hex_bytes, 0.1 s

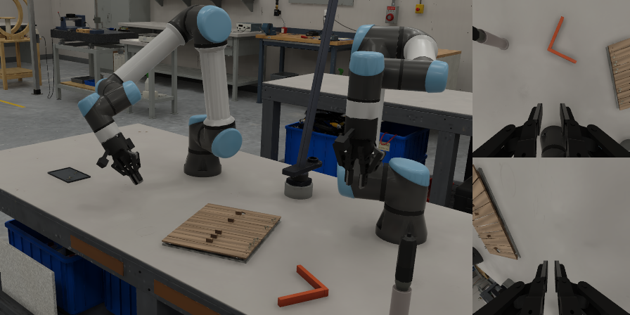R -313 598 1716, 52 85 -8, -70 48 53, 10. L 304 427 1272, 0 100 -2, -75 1 66, 28. Camera 698, 1 29 96, 100 -3 0

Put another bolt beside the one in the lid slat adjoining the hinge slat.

7C29087927AF84D7C4E11801801800800800800ACF
